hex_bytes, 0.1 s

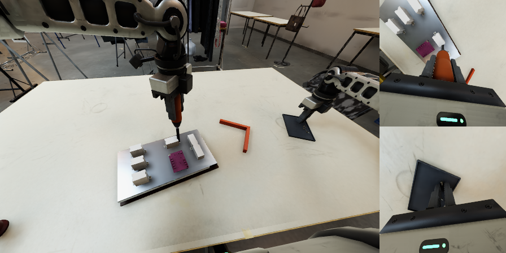R 518 401 429, 0 100 1, 95 0 33, 10. L -40 237 290, 0 100 0, 44 0 90, 34. Base. Head -8 46. Camera 416, 0 72 69, 100 0 0

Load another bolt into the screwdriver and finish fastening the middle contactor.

800800800800800800E8B800800800800800800FFF800800800800800
